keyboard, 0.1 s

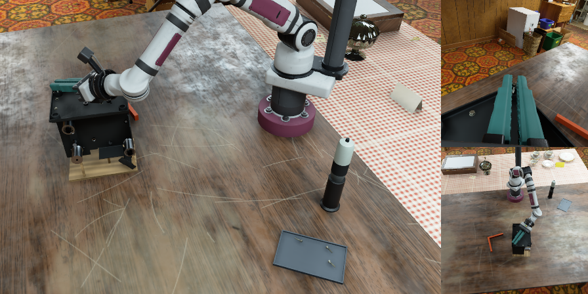R -390 575 879, -86 28 42, 42 -5 90, 6. Camera 795, 1 66 75, 100 -1 0

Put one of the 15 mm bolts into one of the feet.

> x6
